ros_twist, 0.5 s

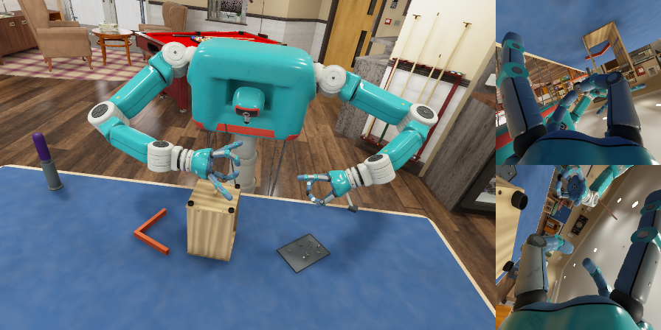R 434 9 280, 0 100 -2, 26 2 96, 24, tips 0 -19 111, 96 0 109, 0 18 111, -96 0 109. L 366 224 178, 0 -82 -57, 95 18 -27, 11, tips 0 13 111, 88 0 115, 0 -12 112, -88 0 114. Base. Camera 1038 39 695, -83 -1 -55, -9 99 11

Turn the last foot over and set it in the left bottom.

right_twist: {linear: {x: 0.000, y: 0.027, z: 0.001}, angular: {x: 0.02, y: 0.00, z: 0.00}}
right_gripper: {position: 0.024}
right_thumb: {thumb_x: 0.000, thumb_y: 0.000, thumb_z: 0.000}
right_index: {index_x: 0.000, index_y: 0.000, index_z: 0.000}
right_middle: {middle_x: 0.000, middle_y: 0.000, middle_z: 0.000}
right_ring: {ring_x: 0.000, ring_y: 0.000, ring_z: 0.000}
left_twist: {linear: {x: 0.075, y: -0.187, z: 0.111}, angular: {x: -0.68, y: -0.07, z: -0.02}}
left_gripper: {position: 0.000}
left_thumb: {thumb_x: 0.000, thumb_y: 0.000, thumb_z: 0.000}
left_index: {index_x: 0.000, index_y: 0.000, index_z: 0.000}
left_middle: {middle_x: 0.000, middle_y: 0.000, middle_z: 0.000}
left_ring: {ring_x: 0.000, ring_y: 0.000, ring_z: 0.000}
cmd_vel: {linear: {x: 0.000, y: 0.000}, angular: {z: 0.000}}
